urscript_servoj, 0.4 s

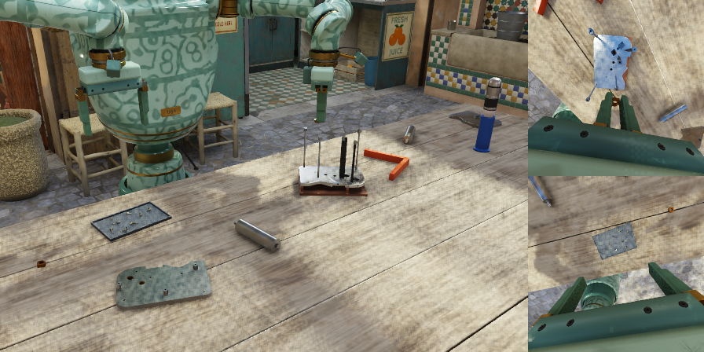R joints 119 55 -113 124 -112 94 -143, 409 -239 221, 0 0 -100, 0 -100 0, 110. L joints 95 39 -89 89 121 -106 129, 542 209 193, 1 -1 -100, 71 -71 1, 14. Torso joints 304. Base. Camera 1382 -554 553, -74 53 -42, 58 82 0
servoj([2.0823, 0.9674, -1.9800, 2.1555, -1.9501, 1.6413, -2.4994]) # right
rq_move(0) # right
servoj([1.6651, 0.6768, -1.5611, 1.5595, 2.1142, -1.8567, 2.2572]) # left
rq_move(222) # left
set_torso([0.304])
set_base([0.000, 0.000, 0.0000])

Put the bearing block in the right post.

servoj([2.0824, 0.9674, -1.9799, 2.1550, -1.9494, 1.6416, -2.5002]) # right
servoj([1.6868, 0.6934, -1.5999, 1.3605, 2.1328, -1.7840, 2.5601]) # left
rq_move(255) # left
